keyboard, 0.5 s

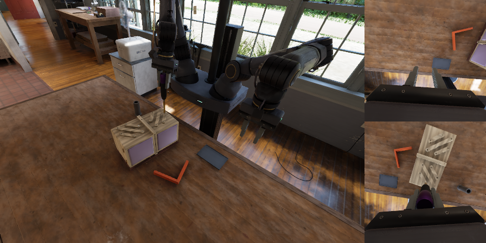R -72 377 698, -8 98 -17, -90 0 44, 30. L 243 382 380, 0 100 0, -76 0 65, 36. Base. Camera 725, 3 65 76, 100 -5 0

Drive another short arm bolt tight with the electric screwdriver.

R> d1 f8 w2 x10
